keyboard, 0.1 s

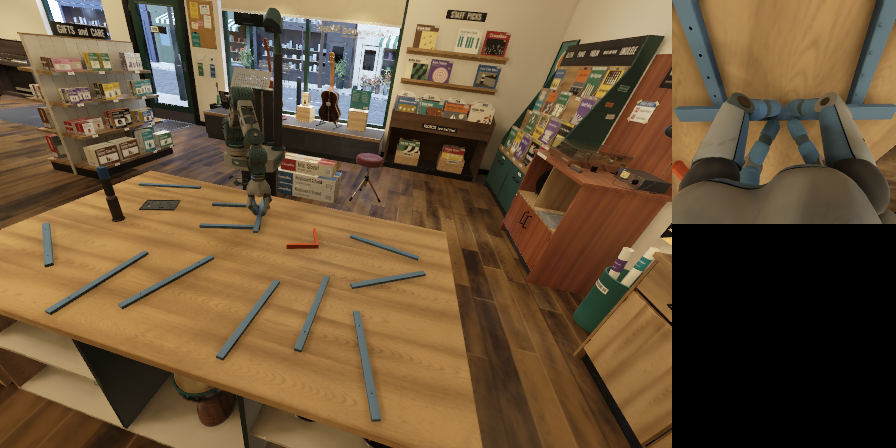R -294 656 1163, 0 100 0, 64 0 77, 21, tips 0 -19 157, 20 0 157, 0 21 157, -22 0 158. Base. Camera 695, 5 51 86, 99 -10 0

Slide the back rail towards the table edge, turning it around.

> a3 w1 e4 x15
